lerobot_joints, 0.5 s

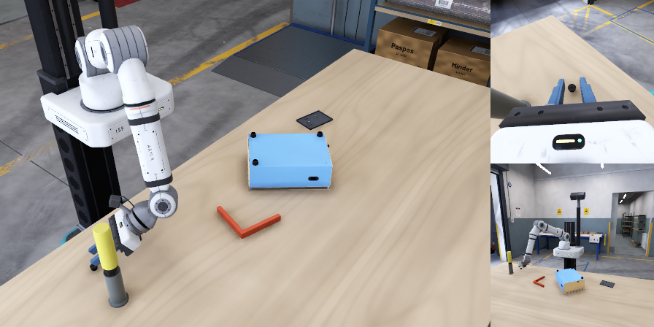R joints 22 61 98 -71 61 -24, 467 -361 46, -40 -73 -55, -88 48 0, 29. Torso joints 532. Base. Camera 1318 -759 978, -53 60 -60, 75 66 0
{"j1.pos": 21.7, "j2.pos": 61.1, "j3.pos": 98.5, "j4.pos": -70.9, "j5.pos": 61.0, "j6.pos": -23.6, "grip.pos": 27, "t1.pos": 532.1, "forward.pos": 0.0, "left.pos": 0.0, "turn_left.pos": 0.0}

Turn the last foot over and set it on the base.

{"j1.pos": 21.9, "j2.pos": 62.7, "j3.pos": 97.7, "j4.pos": -72.1, "j5.pos": 60.7, "j6.pos": -22.8, "grip.pos": 27, "t1.pos": 532.1, "forward.pos": 0.2, "left.pos": 0.0, "turn_left.pos": 0.0}
